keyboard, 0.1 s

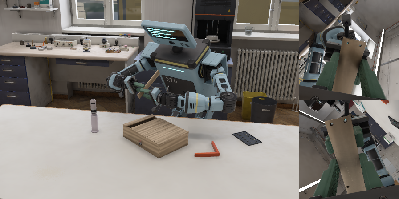R -31 637 1804, 78 0 -63, 31 87 39, 33. L -31 652 1770, -78 0 63, -31 -87 -39, 34. Base. Camera 1643, 0 37 93, 100 -1 0

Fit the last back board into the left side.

R> z23 L> x5
